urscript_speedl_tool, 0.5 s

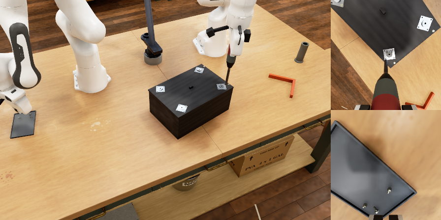R -648 942 935, 3 100 3, -83 1 56, 7. L 259 657 982, -3 100 0, 9 0 100, 35. Camera 998, 0 71 70, 100 0 0

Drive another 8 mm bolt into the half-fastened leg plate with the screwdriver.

speedl(in_tool([-0.007, -0.001, -0.006, 0.00, -0.02, 0.41]), a=5) # right
rq_move(228) # right
speedl(in_tool([0.000, 0.000, 0.000, 0.00, 0.00, 0.00]), a=5) # left
rq_move(254) # left
